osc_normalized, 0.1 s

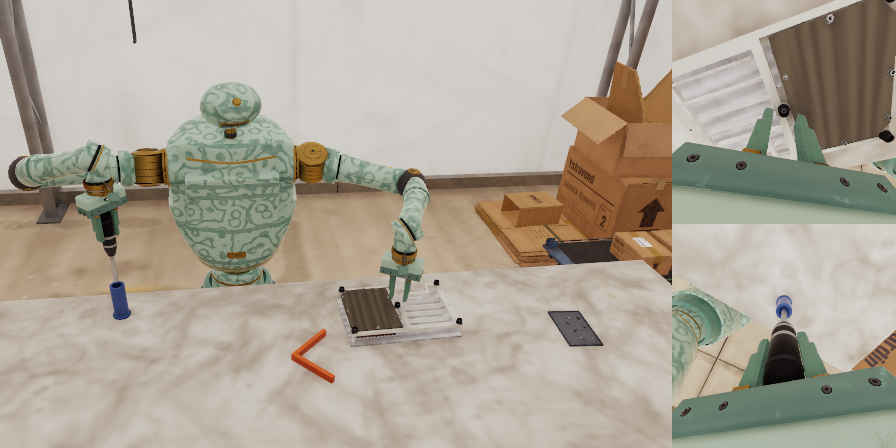R 374 -322 262, 0 0 -100, 72 -70 0, 34. L 485 439 83, 1 -1 -100, -50 -87 1, 28. Base. Camera 1696 5 1013, -85 17 -49, 18 98 4

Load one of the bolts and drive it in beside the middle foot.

[-0.002, 0.000, 0.045, 0.000, 0.000, 0.000, 1.00, 0.000, 0.000, 0.000, 0.000, 0.000, 0.000, 0.49, 0.000, 0.000, 0.000]
